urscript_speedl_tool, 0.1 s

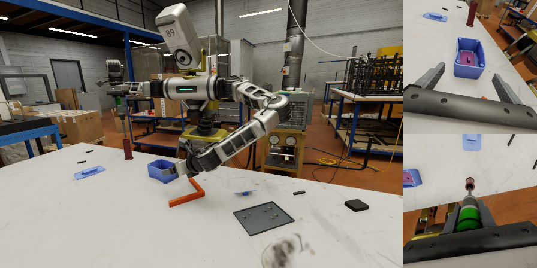R -422 128 968, 0 100 0, -90 0 43, 35. L -116 334 683, -62 43 66, 73 0 69, 100. Base. Camera 406, -1 28 96, 100 5 0

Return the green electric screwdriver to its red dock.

speedl(in_tool([0.000, 0.000, 0.020, 0.00, 0.00, 0.00]), a=5) # right
rq_move(198) # right
speedl(in_tool([0.000, 0.000, 0.000, 0.00, 0.00, 0.00]), a=5) # left
rq_move(23) # left
set_base([0.000, 0.000, 0.00])
